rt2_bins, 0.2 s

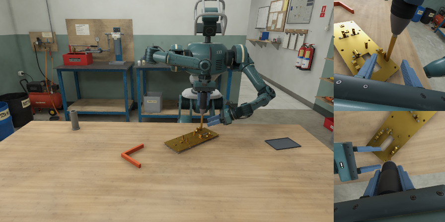R 435 -77 944, 1 0 -100, 5 -100 0, 37. L 442 -34 831, -18 -88 -44, -98 21 0, 56. Base. Camera 1585 -283 1347, -93 1 -37, 0 100 0

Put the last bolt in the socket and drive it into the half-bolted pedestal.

0 128 128 127 128 128 128 192 128 128 128 128 128 128 126 128 128 128
